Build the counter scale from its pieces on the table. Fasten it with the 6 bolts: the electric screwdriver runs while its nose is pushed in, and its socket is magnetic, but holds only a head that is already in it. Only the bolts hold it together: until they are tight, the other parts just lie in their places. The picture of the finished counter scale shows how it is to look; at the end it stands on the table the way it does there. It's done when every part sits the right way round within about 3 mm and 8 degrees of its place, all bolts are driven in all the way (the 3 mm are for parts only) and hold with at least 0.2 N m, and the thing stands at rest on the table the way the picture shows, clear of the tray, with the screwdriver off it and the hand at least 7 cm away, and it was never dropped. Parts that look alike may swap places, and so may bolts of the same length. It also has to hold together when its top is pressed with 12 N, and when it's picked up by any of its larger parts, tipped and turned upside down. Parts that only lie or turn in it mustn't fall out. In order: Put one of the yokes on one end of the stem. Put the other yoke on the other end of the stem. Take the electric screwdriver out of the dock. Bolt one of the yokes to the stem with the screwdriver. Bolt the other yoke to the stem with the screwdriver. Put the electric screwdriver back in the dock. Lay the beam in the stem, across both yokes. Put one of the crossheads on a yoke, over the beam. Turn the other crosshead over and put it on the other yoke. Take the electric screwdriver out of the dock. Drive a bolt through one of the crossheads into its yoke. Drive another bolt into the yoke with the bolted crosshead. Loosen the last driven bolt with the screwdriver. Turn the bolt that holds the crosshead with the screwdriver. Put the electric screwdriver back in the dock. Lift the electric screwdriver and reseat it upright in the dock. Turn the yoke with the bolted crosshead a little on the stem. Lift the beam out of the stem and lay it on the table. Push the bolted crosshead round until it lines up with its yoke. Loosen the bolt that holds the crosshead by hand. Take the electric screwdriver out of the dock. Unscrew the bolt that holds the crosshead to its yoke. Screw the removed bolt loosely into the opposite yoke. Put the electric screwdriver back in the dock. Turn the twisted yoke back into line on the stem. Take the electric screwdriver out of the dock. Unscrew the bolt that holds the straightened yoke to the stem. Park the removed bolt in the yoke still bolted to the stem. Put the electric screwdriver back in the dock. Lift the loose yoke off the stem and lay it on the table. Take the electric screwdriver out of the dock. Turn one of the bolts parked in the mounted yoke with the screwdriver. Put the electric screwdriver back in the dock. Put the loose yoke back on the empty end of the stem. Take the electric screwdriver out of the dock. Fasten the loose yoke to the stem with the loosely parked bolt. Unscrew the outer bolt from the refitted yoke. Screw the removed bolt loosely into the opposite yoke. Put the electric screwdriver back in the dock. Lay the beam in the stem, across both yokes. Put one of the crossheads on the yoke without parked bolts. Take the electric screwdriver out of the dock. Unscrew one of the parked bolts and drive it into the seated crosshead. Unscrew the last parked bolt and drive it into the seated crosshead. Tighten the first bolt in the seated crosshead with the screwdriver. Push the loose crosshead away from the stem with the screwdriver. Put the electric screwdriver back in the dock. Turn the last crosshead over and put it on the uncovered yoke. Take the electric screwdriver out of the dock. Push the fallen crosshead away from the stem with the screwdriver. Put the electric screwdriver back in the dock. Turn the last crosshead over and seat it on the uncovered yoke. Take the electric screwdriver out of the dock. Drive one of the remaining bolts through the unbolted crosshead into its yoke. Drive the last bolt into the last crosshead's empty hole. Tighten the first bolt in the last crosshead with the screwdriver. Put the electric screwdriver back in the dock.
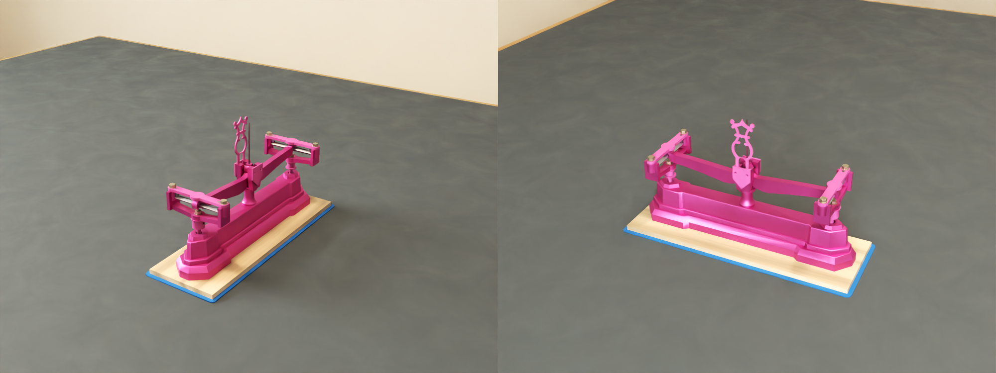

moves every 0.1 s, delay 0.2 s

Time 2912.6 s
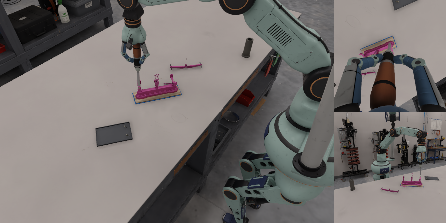C546 R466653464497600501422497562022t500474645i514506643m486507643e549576435

R501500501499533501500
R501500501499532501500
R501500500499533501500
R501500500499533500500
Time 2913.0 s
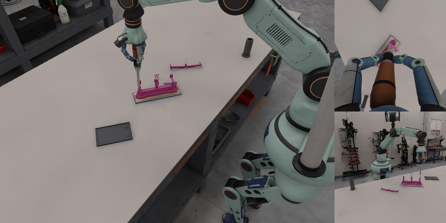C546 R466653464497600501461498592022t500474645i514506643m486507643e549576435

R501500500498533500500
R501501500498533501500
R502500500499533501500
R502500500499532500500
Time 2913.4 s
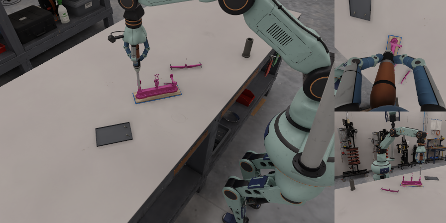C546 R466654464497600501517500599022t500474645i514506643m486507643e549576435

R501500500499532500500
R501500500499533500500
R501500500499533501500
R501500500499532501500
